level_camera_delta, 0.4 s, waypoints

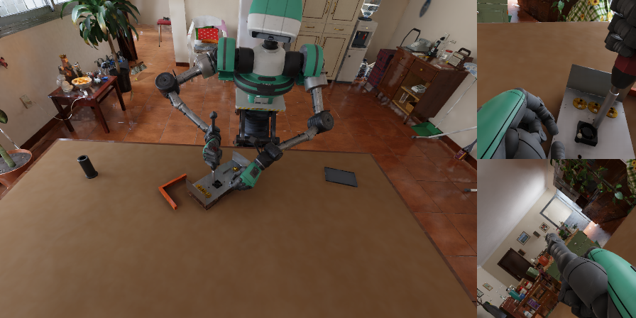R -8 529 574, 72 -8 -69, -69 -13 -71, 0, tips 65 95 80, 21 34 65, 5 32 57, -11 29 52, -27 35 66. L 15 698 613, -69 71 17, 24 0 97, 1, tips 18 -35 106, 18 -59 108, 6 -43 74, -10 -41 66, -22 -39 60. Base. Camera 1515, 5 68 74, 100 -7 0

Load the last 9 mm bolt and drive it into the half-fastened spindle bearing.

R502509498500500500500t499501500i500501497m500503500r499502498l500502497 L500500500t500500500i500500500m500500500r500500500l500499500 B500500500
